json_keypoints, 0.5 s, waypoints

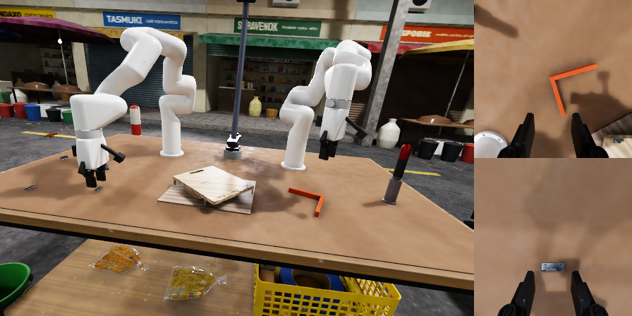R 519 -417 43, 0 0 -100, 99 11 0, 46. L 401 382 190, 0 0 -100, 79 -61 0, 46. Camera 1171 141 391, -94 -9 -32, -12 99 7
{"right": {"points": [518.6, -417.6, 162.9, 485.9, -420.8, 42.9, 551.3, -413.7, 42.9]}, "left": {"points": [400.6, 381.8, 309.7, 426.8, 361.7, 189.6, 374.4, 402.4, 189.7]}}

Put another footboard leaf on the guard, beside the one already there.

{"right": {"points": [518.0, -417.9, 147.9, 485.3, -421.2, 28.0, 550.7, -414.0, 27.9]}}
